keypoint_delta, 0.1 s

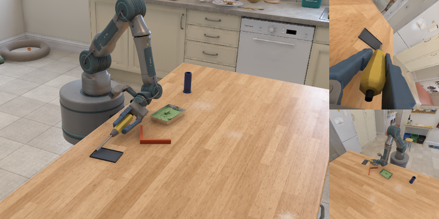R -175 843 1556, -57 33 -76, -77 -54 34, 30. Base. Camera 914, 1 44 90, 100 -3 0

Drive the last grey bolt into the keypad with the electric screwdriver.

R499501501493494502508504496 B500500500
